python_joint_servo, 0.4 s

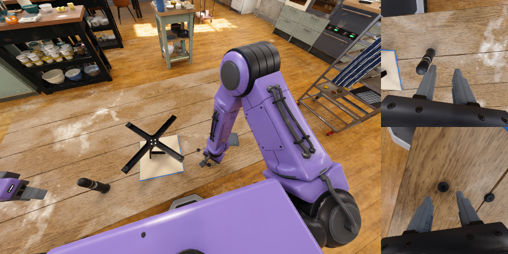R joints 124 -9 6 129 -2 6 59, 323 -195 53, 0 1 -100, 76 66 1, 45. L joints 125 118 69 131 -42 -138 58, 302 461 282, 0 -1 -100, 18 98 -1, 32. Torso joints 806. Base. Camera 119 -19 750, 54 -15 -83, -27 -96 0
right.servo_j([2.166, -0.159, 0.111, 2.248, -0.043, 0.109, 1.036])
right.gripper.move(0.045)
left.servo_j([2.188, 2.063, 1.199, 2.283, -0.740, -2.414, 1.004])
left.gripper.move(0.032)
torso.move(0.806)
base.move(0.000, 0.000, 0.000)

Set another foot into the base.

right.servo_j([2.112, -0.172, 0.104, 2.216, -0.044, 0.135, 1.028])
right.gripper.move(0.042)
